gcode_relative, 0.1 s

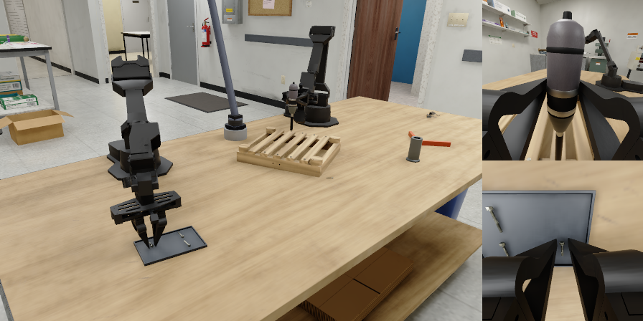R 508 -659 18, 0 0 -100, -13 -99 0, 14. L 204 129 183, 40 -91 9, -91 -40 -1, 35. Camera 1199 -961 512, -71 59 -37, 64 77 0

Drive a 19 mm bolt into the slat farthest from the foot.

T1 G91 G1 X-0.4 Y0.0 Z-0.4 A0.0 B0.0 C0.0 S21.2
T2 G91 G1 X0.0 Y0.0 Z0.0 A0.0 B0.0 C0.0 S24.8
